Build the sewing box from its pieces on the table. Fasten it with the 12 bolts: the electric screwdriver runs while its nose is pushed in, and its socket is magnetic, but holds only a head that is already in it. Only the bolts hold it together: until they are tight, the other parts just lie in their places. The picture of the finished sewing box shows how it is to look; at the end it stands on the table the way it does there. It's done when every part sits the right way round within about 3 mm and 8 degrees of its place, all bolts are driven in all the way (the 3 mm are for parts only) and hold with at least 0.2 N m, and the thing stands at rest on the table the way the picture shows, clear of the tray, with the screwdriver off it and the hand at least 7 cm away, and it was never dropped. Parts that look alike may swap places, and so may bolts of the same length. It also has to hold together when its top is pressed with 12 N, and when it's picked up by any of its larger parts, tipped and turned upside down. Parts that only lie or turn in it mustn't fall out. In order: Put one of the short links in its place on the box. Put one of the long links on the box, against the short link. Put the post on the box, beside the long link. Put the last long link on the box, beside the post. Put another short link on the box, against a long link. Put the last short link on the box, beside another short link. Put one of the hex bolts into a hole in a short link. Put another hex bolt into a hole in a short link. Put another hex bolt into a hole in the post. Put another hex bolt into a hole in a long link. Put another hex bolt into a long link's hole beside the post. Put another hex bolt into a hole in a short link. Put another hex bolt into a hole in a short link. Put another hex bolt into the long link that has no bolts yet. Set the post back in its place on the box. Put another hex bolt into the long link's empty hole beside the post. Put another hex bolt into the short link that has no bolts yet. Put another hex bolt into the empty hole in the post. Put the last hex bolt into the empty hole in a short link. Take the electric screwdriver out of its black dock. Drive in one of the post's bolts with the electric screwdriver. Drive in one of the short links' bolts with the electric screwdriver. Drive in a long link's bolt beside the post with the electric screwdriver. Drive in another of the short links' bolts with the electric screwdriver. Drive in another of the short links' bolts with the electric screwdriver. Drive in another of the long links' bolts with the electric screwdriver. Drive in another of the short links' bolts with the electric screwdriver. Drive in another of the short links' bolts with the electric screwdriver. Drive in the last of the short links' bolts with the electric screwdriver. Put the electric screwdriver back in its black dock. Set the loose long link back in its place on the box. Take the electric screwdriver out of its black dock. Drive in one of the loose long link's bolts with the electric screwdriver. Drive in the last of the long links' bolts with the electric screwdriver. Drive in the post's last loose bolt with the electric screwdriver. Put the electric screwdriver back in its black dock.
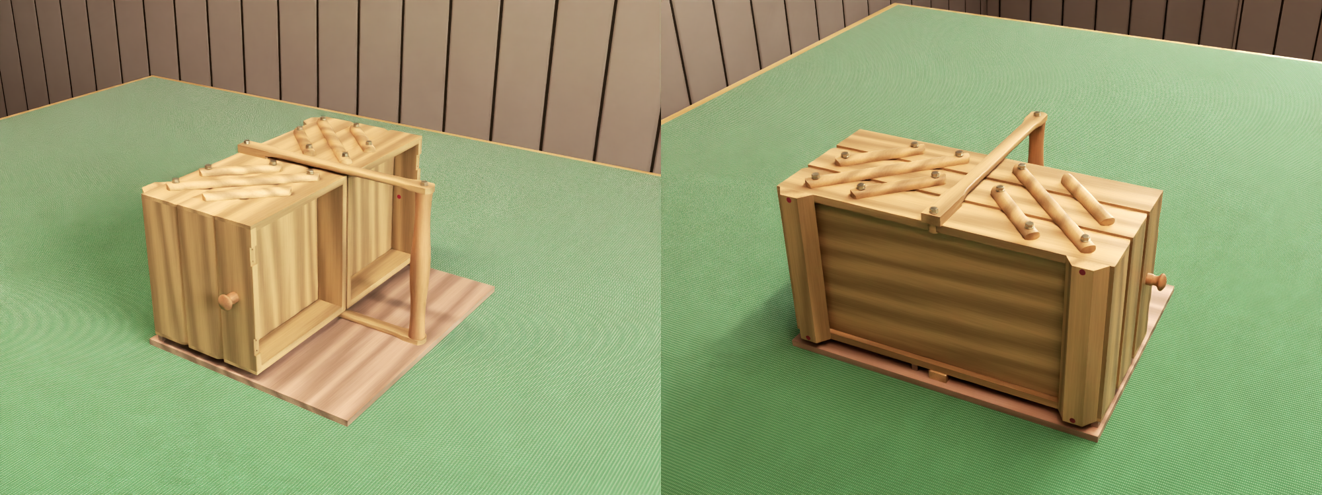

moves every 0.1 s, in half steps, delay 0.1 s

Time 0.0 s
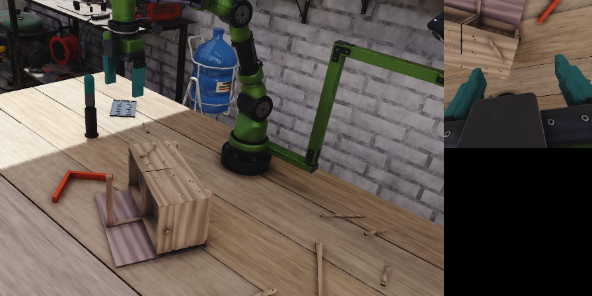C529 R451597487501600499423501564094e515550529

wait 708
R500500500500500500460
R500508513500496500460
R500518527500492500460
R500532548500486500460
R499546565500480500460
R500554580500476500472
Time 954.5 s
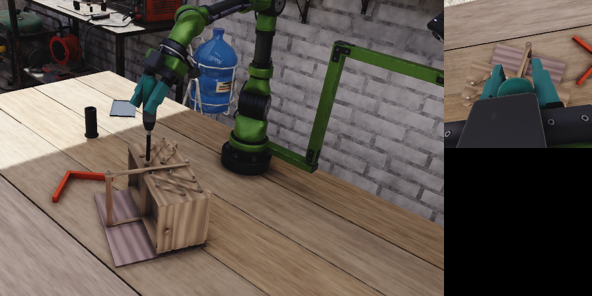C529 R466597461462579451422501563037e539544547

R499502503
R495500506
R495502506
R495500504
R497500503
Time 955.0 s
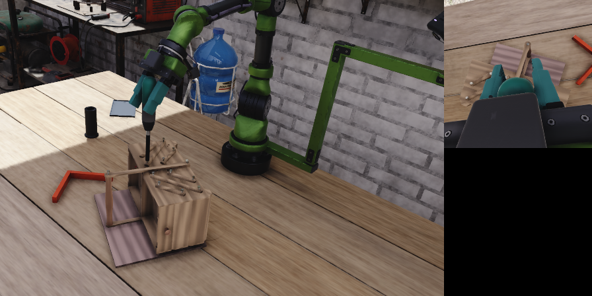C529 R465597462462579451422501563037e539544547

hold
R500502500
R502502499
hold
R502502499
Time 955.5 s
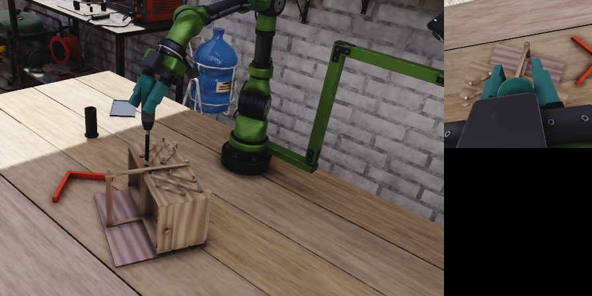C529 R465597462462579451422501563037e539544547

hold
hold
hold
hold
hold
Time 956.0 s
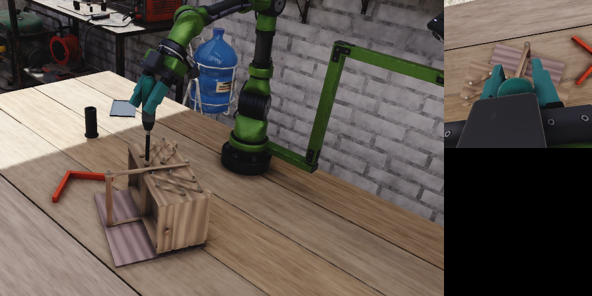C529 R465597462462579451422501563037e539544547

hold
hold
hold
hold
hold
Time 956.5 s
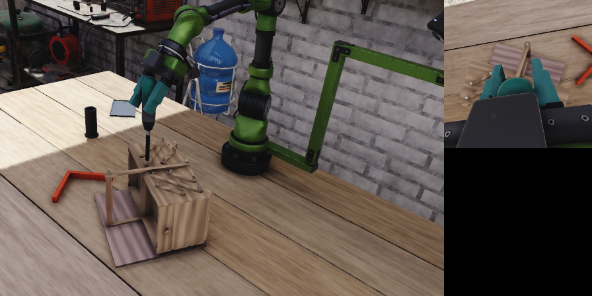C529 R465597462462579451422501563037e539544547

hold
hold
R500506500
hold
R498506501
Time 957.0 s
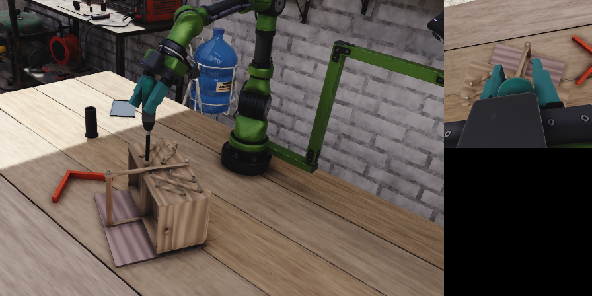C529 R465598462462579451422501563037e539544547

R498506501
hold
R500506500
hold
hold
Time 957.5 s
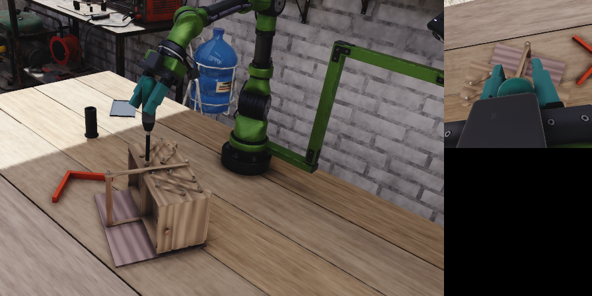C529 R465598462462579451422502563037e539544547

hold
hold
hold
hold
hold
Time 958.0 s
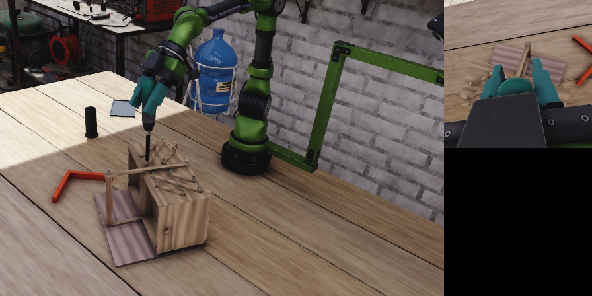C529 R465598462462579451422501563037e539544547

hold
hold
hold
hold
hold
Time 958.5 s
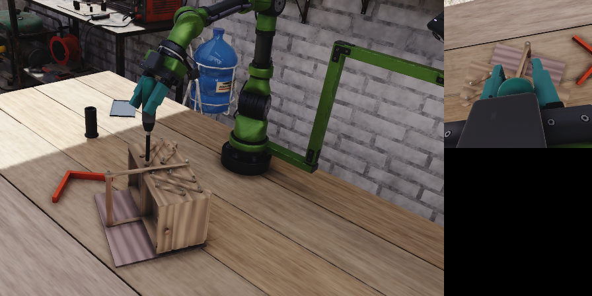C529 R465598462462579451422502563037e539544547

hold
hold
hold
hold
hold
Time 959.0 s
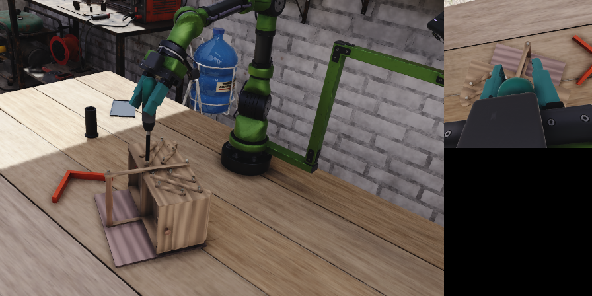C529 R465598462462579451422502563037e539544547

hold
hold
R498506501
R498508501
R497510499
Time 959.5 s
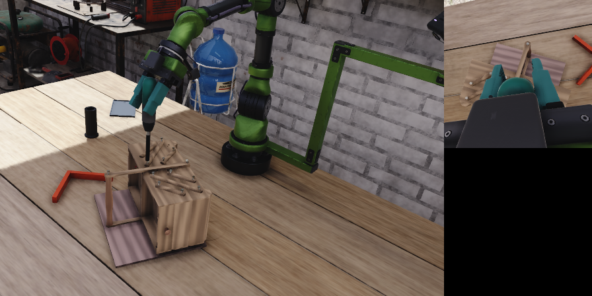C529 R465598462462579451422502563037e539544547

hold
R498510501
R498512501
hold
hold
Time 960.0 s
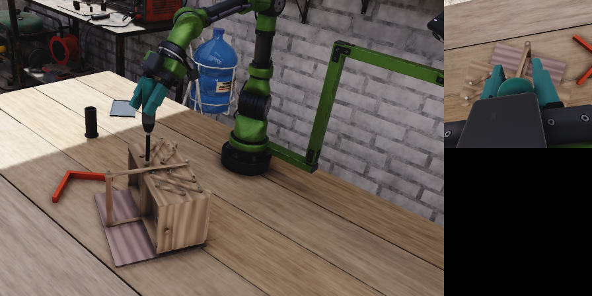C529 R465598462462579451422502563037e539544547

hold
hold
hold
hold
hold
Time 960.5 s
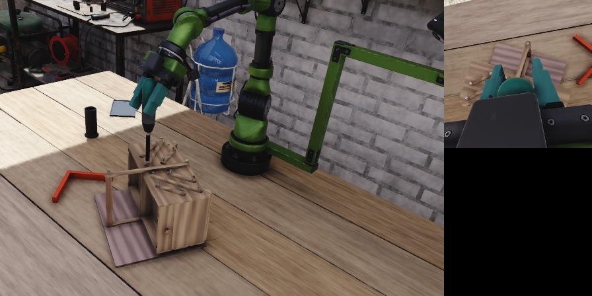C529 R465598462463579451422502563037e539544547

hold
hold
R498512501
R499514503
hold
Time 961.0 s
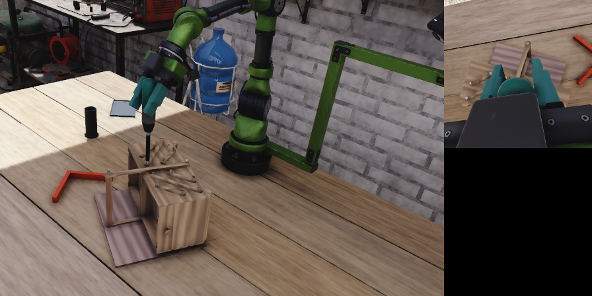C529 R465598462463579451422502563037e539544547

R498516501
hold
hold
hold
hold
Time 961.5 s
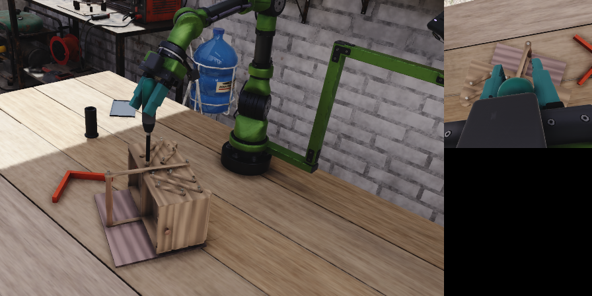C529 R465598462463579451422502563037e539544547

hold
hold
hold
hold
R496516501
